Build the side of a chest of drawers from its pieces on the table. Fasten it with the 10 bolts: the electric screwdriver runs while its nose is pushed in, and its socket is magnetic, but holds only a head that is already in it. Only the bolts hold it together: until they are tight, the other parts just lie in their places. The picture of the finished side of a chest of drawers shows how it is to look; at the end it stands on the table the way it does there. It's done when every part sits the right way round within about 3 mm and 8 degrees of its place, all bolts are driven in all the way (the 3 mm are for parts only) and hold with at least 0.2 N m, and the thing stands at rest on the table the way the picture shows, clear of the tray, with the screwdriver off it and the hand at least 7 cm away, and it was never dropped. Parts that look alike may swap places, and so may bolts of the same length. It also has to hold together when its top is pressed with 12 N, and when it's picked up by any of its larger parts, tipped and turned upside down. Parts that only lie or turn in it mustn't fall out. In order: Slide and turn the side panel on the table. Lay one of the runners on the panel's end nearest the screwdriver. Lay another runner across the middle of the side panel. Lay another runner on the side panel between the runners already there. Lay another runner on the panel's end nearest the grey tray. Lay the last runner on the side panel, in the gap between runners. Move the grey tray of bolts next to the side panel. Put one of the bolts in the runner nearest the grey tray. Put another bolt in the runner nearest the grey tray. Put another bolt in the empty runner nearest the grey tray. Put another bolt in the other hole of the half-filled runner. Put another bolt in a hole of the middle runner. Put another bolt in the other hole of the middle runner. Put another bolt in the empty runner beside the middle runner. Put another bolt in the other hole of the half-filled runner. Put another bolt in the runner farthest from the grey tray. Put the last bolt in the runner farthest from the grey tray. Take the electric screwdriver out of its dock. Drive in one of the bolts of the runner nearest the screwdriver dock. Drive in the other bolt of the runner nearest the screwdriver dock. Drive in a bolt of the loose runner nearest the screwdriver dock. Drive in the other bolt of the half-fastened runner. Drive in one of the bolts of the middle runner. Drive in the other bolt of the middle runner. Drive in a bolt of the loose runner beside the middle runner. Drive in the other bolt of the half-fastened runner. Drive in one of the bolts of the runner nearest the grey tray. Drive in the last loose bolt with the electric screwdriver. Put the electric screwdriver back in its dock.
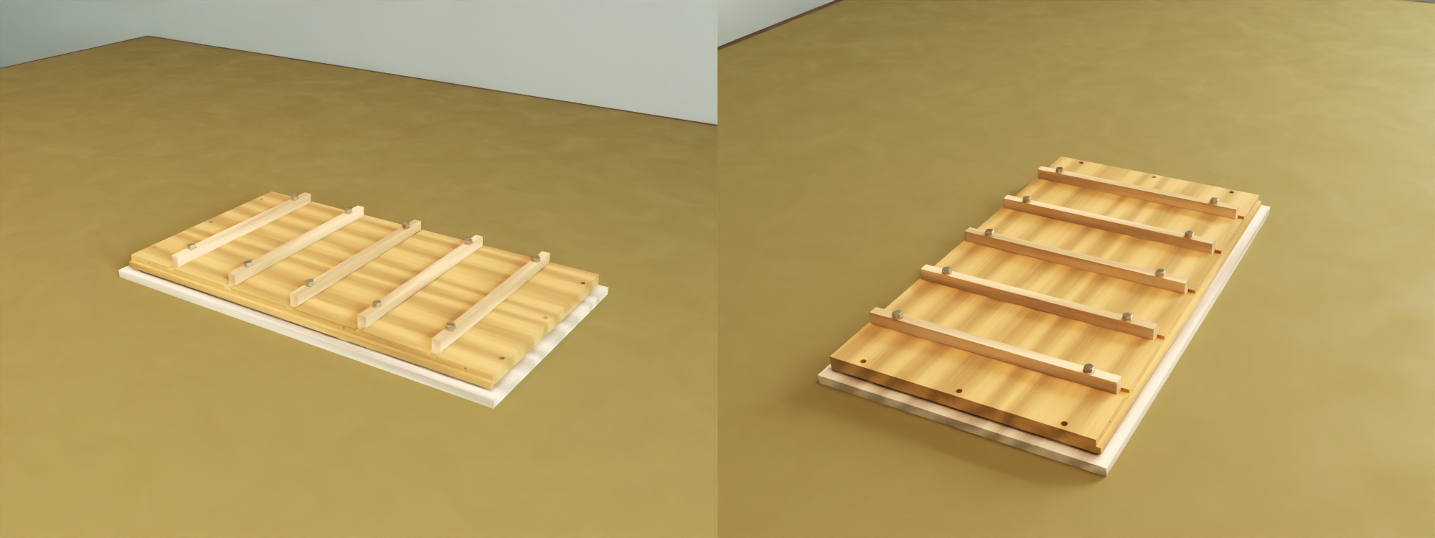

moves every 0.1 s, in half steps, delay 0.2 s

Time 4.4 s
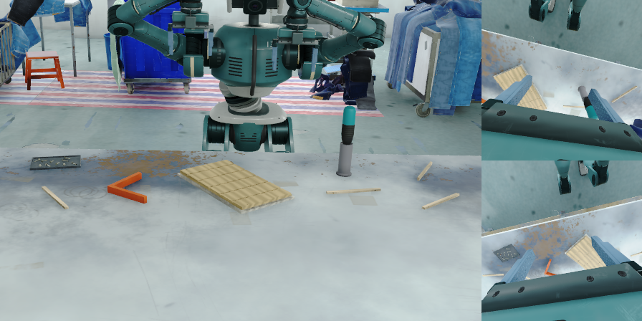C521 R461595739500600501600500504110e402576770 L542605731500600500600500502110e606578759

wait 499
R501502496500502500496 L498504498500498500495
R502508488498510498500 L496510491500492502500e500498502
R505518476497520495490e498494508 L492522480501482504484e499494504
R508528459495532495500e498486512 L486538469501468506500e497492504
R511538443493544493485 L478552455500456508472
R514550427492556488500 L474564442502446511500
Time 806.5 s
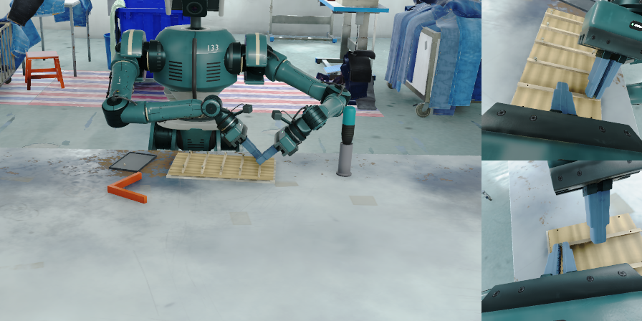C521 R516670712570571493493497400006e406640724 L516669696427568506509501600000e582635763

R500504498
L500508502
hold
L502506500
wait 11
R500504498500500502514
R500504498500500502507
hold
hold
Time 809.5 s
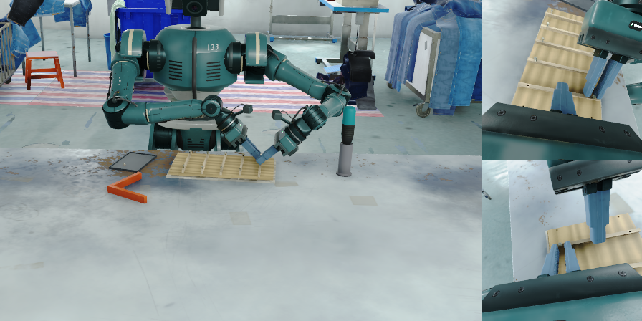C521 R516670712570571493493497400013e406640724 L516669696427568506509501600000e582635763

hold
hold
hold
hold
L500508502
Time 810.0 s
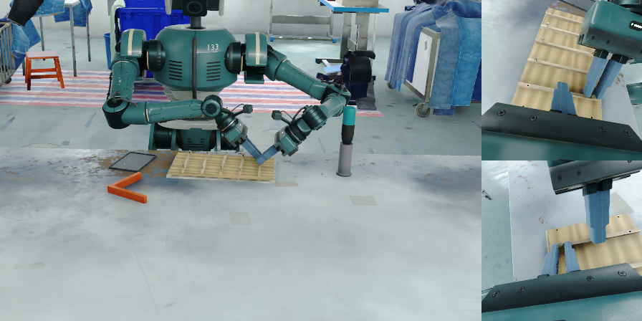C521 R516670712570571493493497400013e406640724 L516669696427568506509501600000e582635763

hold
L502506502
hold
hold
hold
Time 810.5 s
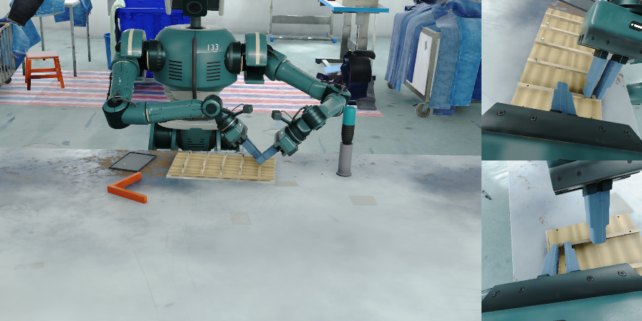C521 R516670712570571493493497400013e406640724 L516669696427568506509501600000e582635763

hold
hold
hold
hold
hold
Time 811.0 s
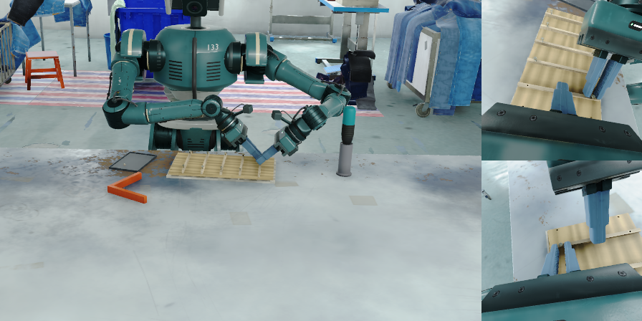C521 R516670712570571493493497400013e406640724 L516669696427568506509501600000e582635763

hold
hold
hold
hold
hold
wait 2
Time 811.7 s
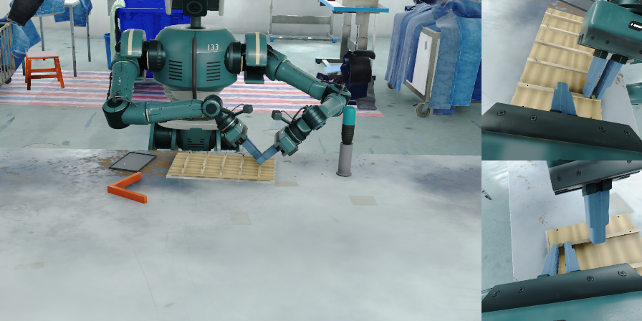C521 R516670712570571493493497400013e406640724 L516669696427568506509501600000e582635763

hold
hold
hold
hold
hold
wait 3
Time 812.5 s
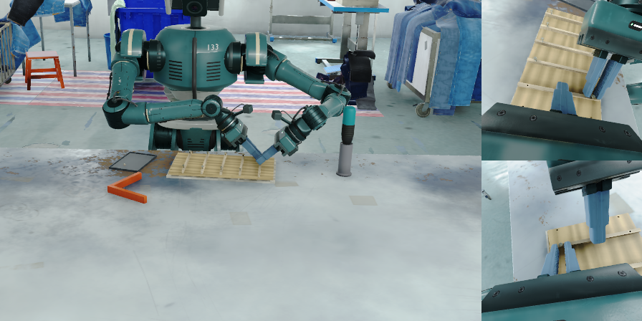C521 R516670712570571493493497400013e406640724 L516669696427568506509501600000e582635763

hold
hold
hold
hold
hold
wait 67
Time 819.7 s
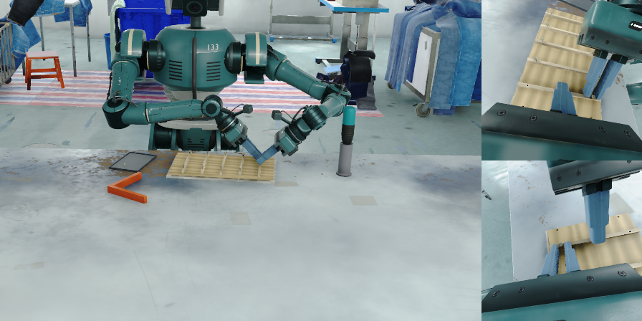C521 R516670712570571493493497400013e406640724 L516669696427568506509501600000e582635763

hold
R500500500
R500494500
R502486500
R500478500
R494476499504502501500
R484474499507504503500
R466476498515506509500
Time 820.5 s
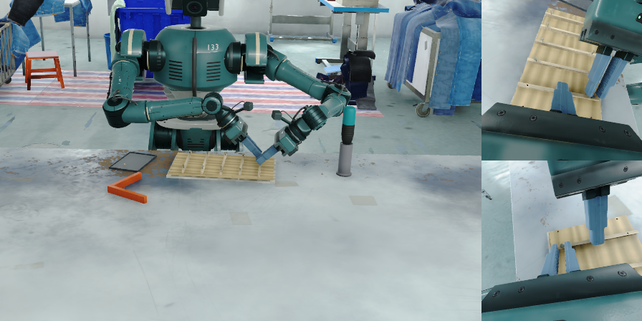C521 R516666712570572493493498400013e406638723 L516669696427568506509501600000e582635763

R446480494524510515500
R427486490531512518500 L500508500
R412490489537516521500
R406492490538518526500
R404496490537518528503 L502506502
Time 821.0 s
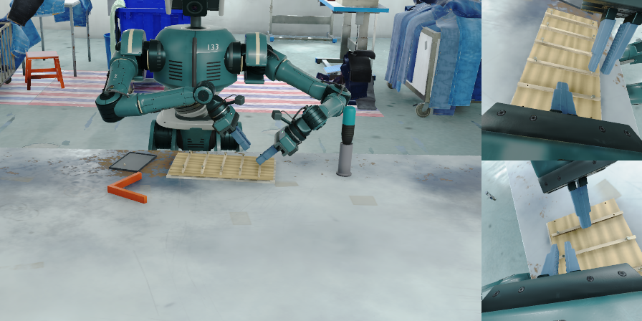C521 R502661710560580503483517403013e397633722 L516669696427568506509501600000e582635763

R402500489537520530500
R400502489534520533497
R398502489532520535500
R396502488532522537500
R398502491532522537500
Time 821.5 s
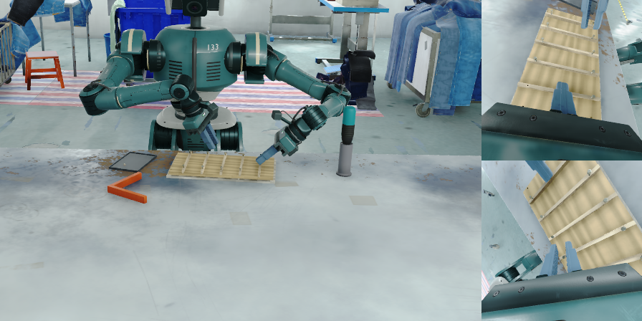C521 R472660707537590525455540420012e386628722 L516669696427568506509501600000e582635763

R396500488529522538500
R398502489525522539500e473470503
R398504489523522541500e473450501
R401506487520520543500e478436500
R403508486518520544500e486436499 L500508500
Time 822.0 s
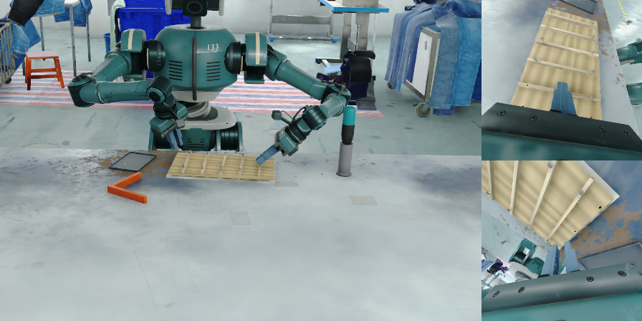C521 R447659705514590541428538441012e378619723 L516669696427568506509501600000e582634763

R405512488516520544500e494442501
R409516489514518541500e500450500 Le502504502
R420524491511516537500e506460499 L502506502
R436528492508512530500e513478498
R457526492504508521500
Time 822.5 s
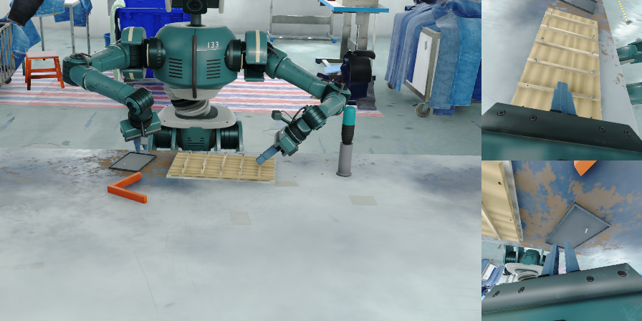C521 R419664701486581556408510463012e376605723 L516669696427568506509501600000e582635763

R476526495502504513500
R490520498501500506500
R498516500
hold
hold
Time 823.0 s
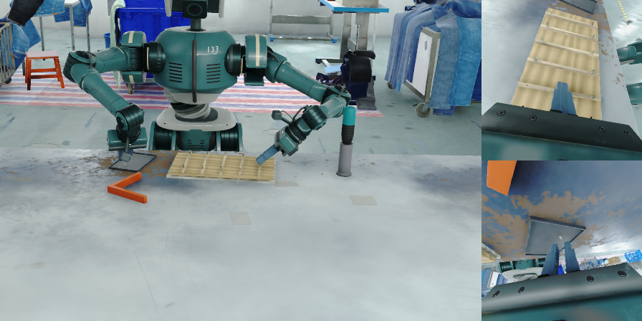C521 R413669700479578559406500467012e378605722 L516669696427568506509501600000e582636763

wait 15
R500502500
hold
R498504500500502500500
R498506498
R498508498 L500506500
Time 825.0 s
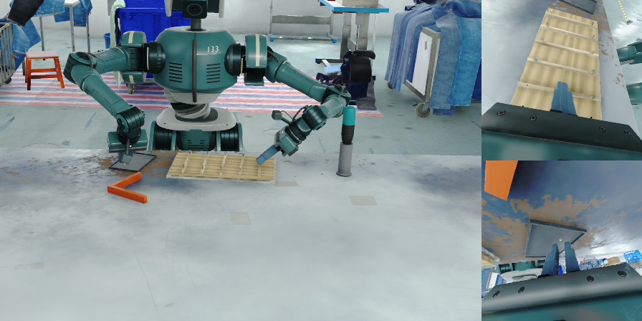C521 R413670700480578559406500467012e378606722 L516669696427568506509501600000e582636763

R498510500
R500510500
R500508500
hold
R500502500
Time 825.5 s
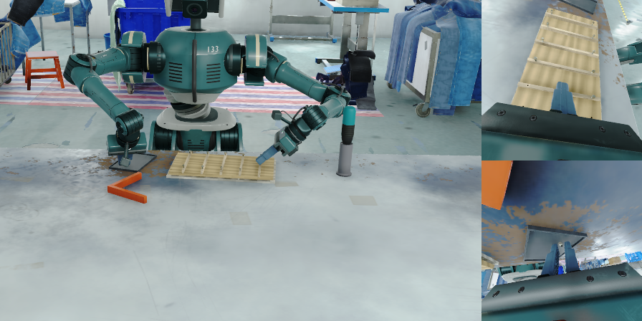C521 R413672700480578559406500467012e378607722 L516669696427568506509501600000e582636763

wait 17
R500502498500500500488
hold
R500502500
hold
hold
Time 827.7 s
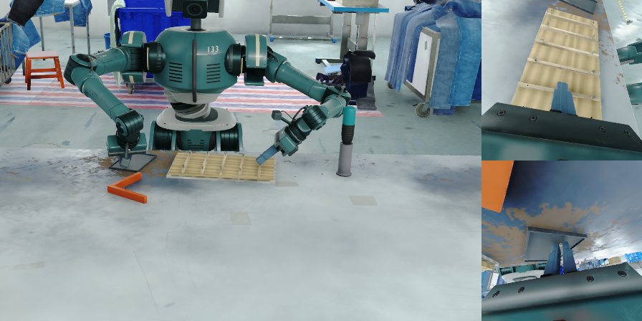C521 R413672700480578559406500467006e378607722 L516669696427568506509501600000e582636763

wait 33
R500500500
R500496500
R502490498500500498500
R511482496499498494500
R523474494496494487500
R542468492494490478500
R563464488492486470500
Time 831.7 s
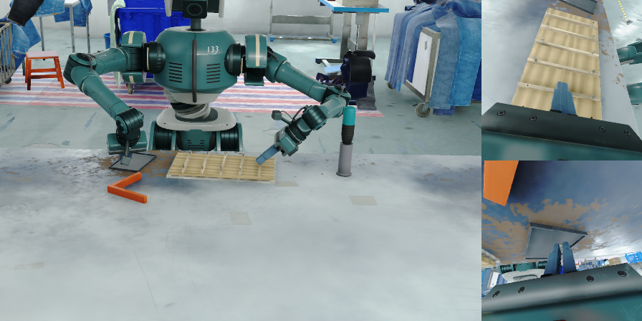C521 R414669700482579558406503466006e378605722 L516669696427568506509501600000e582636763

R580466485489484461500
R593470483484480454500
R599478480482478454500
R603486481480478455500
R606494480478478457500
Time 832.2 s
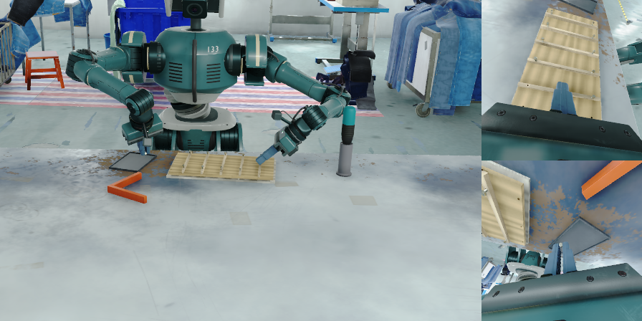C521 R434661696502588547419529450006e381604721 L516669696427568506509501600000e582636763

R606500478476478457500e528510491
R606502476471478458500
R606502476469478459500
R604502477468478463500
R606500476466478465500
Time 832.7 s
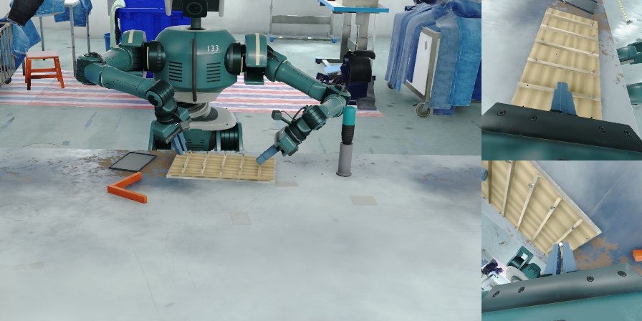C521 R463659690530590530447542426006e389607719 L516669696427568506509501600000e582635763

R604500477464478467500
R602500479461480468500
R600502478461480470500
R598504480461482472500
R592506479462484474500
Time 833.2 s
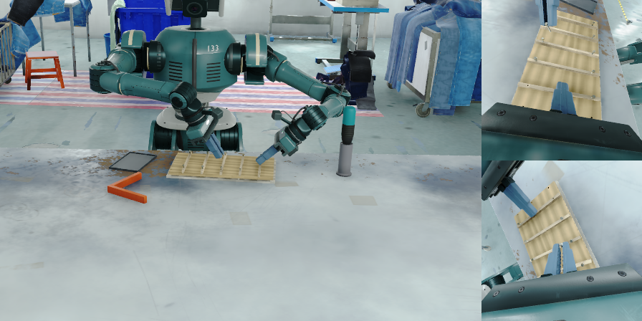C521 R492659685554584510477526406006e401613718 L516669696427568506509501600000e582635763

R579510482465486479500
R560516487474490485500
R536522491483494491500
R520524494
R507522497496500499500
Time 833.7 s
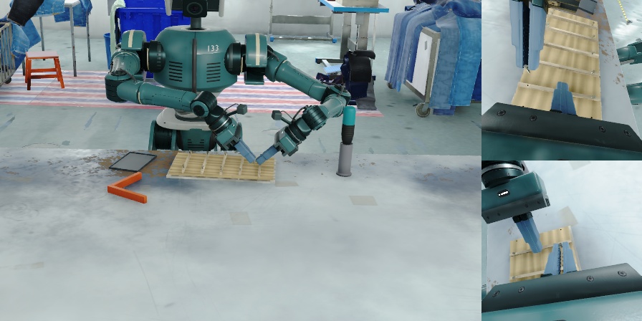C521 R512662680569572495493500400006e411620718 L516669696427568506509501600000e582635763

R502516500
R500510500
hold
hold
hold
